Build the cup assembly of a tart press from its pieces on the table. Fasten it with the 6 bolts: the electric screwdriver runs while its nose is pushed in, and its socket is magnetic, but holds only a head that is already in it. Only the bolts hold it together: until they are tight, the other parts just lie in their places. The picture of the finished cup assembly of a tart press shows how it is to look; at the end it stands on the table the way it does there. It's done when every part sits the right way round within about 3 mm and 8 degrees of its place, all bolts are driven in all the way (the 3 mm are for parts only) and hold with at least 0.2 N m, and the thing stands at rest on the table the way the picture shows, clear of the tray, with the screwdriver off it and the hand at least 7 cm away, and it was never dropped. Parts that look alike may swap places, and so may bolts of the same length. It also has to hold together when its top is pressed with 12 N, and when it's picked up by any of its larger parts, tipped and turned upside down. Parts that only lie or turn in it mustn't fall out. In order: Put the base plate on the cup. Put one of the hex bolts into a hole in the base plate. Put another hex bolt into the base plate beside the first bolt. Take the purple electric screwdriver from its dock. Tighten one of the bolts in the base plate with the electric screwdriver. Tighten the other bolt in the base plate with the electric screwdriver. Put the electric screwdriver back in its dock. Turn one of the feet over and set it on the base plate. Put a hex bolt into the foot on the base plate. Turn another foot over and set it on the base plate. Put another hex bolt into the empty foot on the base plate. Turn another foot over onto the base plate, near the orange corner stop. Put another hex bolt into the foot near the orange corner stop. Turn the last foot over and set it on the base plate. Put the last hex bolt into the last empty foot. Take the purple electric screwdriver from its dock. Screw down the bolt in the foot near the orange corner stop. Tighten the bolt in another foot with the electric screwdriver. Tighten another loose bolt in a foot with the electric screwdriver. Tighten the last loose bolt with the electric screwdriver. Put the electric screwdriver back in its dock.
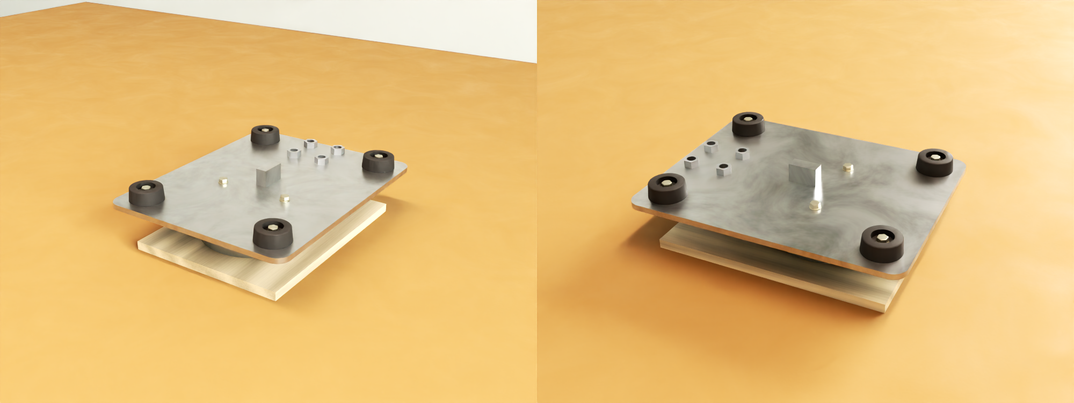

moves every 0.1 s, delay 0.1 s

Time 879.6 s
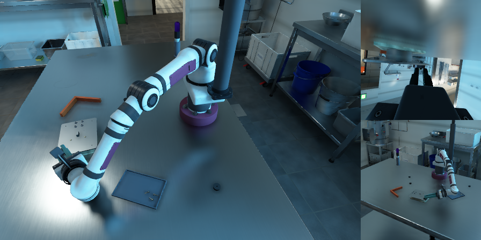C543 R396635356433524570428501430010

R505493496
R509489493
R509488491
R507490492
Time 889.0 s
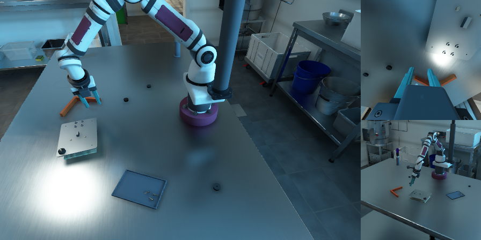C543 R409631412493595529408505462036

R516506527483508494500
R517507526483508494500
R518507525483508495500
R519508525483507496500
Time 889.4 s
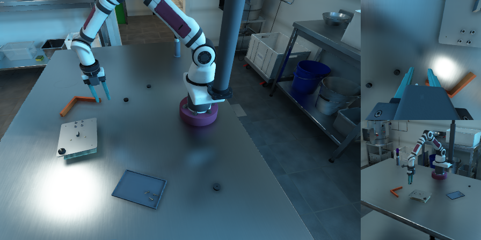C543 R416633423503600505404504471036

R519508524483507496500
R519509522483507496500
R520509521483507497500
R520511520482508498500
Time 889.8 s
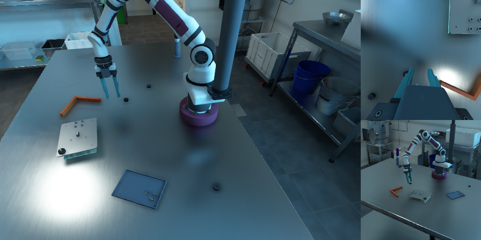C543 R424637433508598479402503480036

R519511518484507499500
R517510515486506499500
R514508511490504499500
R509506507493503499500
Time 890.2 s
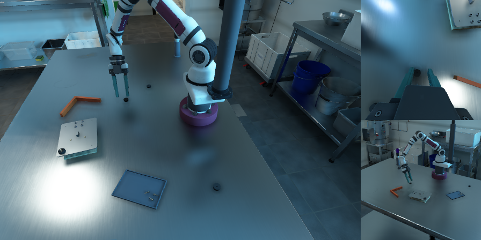C543 R431641440506590457401502489036

R505503504
hold
hold
hold
hold
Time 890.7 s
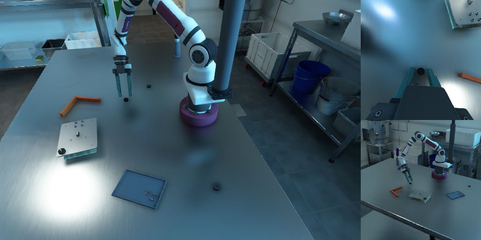C543 R433642441506588453400502491036

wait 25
R500501500
R500503500
R500506499
R500509499
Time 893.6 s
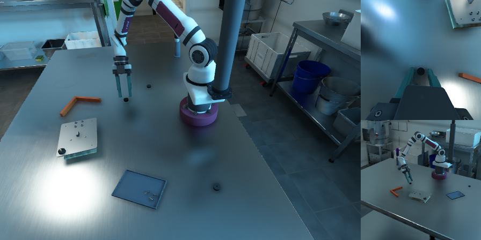C543 R433643441506588453400502491036

R500511500
R500510500
R500507500
R499504500
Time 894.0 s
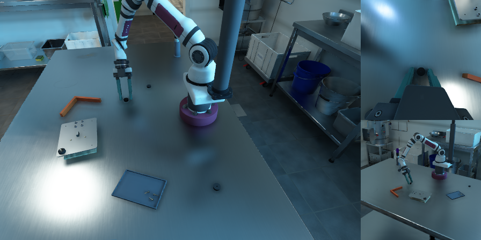C543 R433647441506588453400502491036

R499502500
hold
R500502500500500500482
hold
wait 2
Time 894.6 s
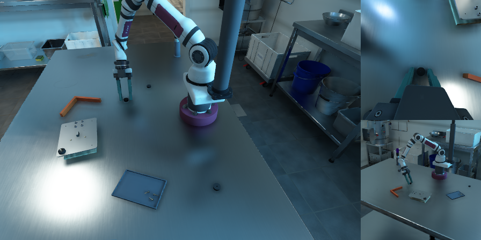C543 R433647441506588453400502491031

hold
hold
R500502499500500500492
hold
hold
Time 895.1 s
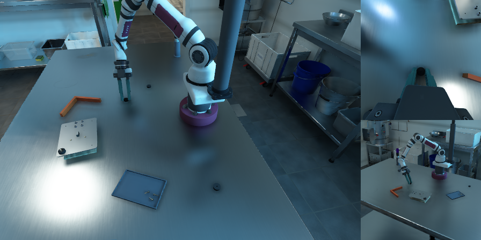C543 R433647441506588453400502491022

hold
R500502499500500500504
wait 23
R500500499
R500498499
R499494501503501499500
R498491504506503498500
R497491508509504497500
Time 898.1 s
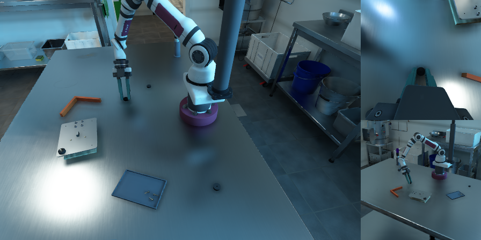C543 R433646441506589456400503492022

R497492511512506495500
R496494513515507495500
R496496513517508495500
R496498513518508494500
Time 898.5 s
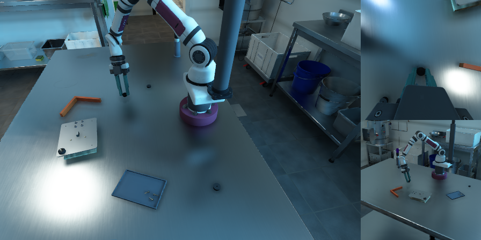C543 R431643446508596472400509502022

R495498513518508494500
R495498514518508494500
R496498514517508494500
R496499514518508494500
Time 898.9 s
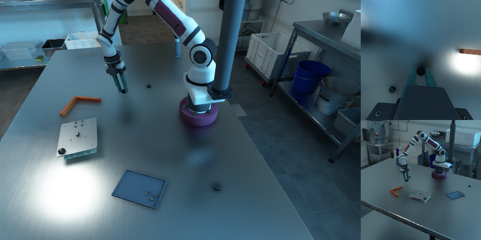C543 R429642452515599496403515517022

R496499514518508494500
R496498513518508494500
R496499513518508494500
R496499513518508495500
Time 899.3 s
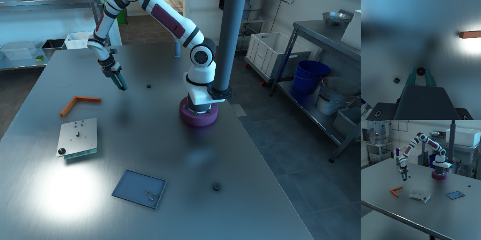C543 R428642458524595518407517532022

R497500513518508495500
R497500513518508494500
R496499512518508494500
R496499512517508494500
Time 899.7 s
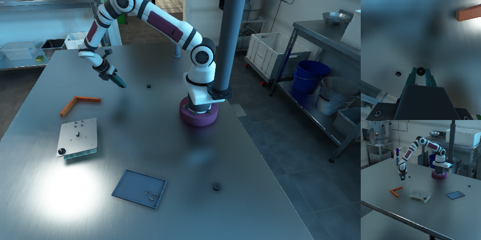C543 R426641463534586538413514547022

R496500512517508494500
R496501513518508494500
R496502512518507495500
R497504511517507495500
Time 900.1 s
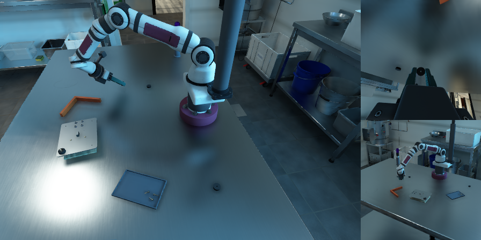C543 R424641468546571553421507560022

R497505511515506495500
R498507509512505496500
R498509505509503497500
R499509503
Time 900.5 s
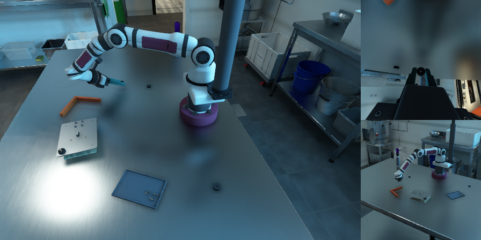C543 R423643472555557561427499568022

R500508501502500499500
R501505500
R500503500
R500501500
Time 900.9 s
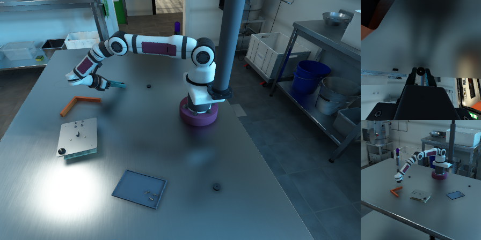C543 R423646473557554562427498568022

hold
hold
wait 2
R500500500500501501515
R500500500500501501510
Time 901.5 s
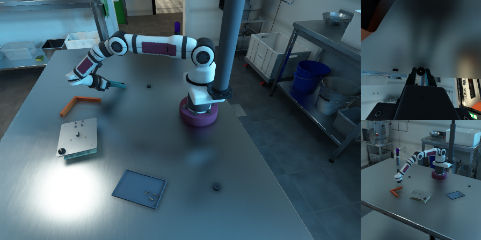C543 R423646473556554562427498568022

R500500500500500500500
hold
hold
R500500500499500501500
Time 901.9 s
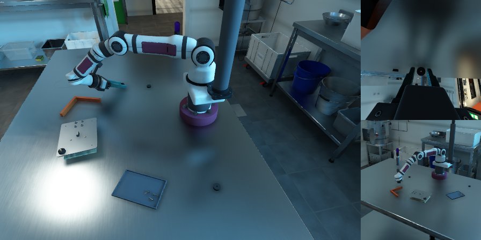C543 R423646473557555562427498568032

R500499500497500503500
R500499500493500506500
R500499500489500509500
R501498500487500512500
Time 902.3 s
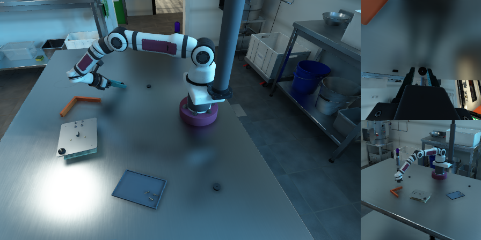C543 R423646473554560559427498568032

R500497500486500513500
R500498499485500514500
R500499500485501514500
R500499500485501513500
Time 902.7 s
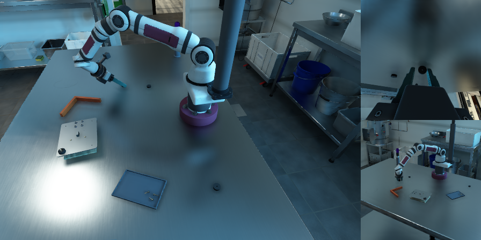C543 R423646473541579546427498568032

R500498501485500513500
R500499500485500514500
R500500500485500514500
R501500500485500513500
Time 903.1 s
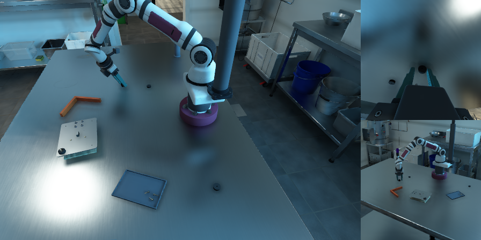C543 R423645473525593527427499569032

R501500501484500513500
R501500501484500513500
R500500501485500513500
R500501500485500513500
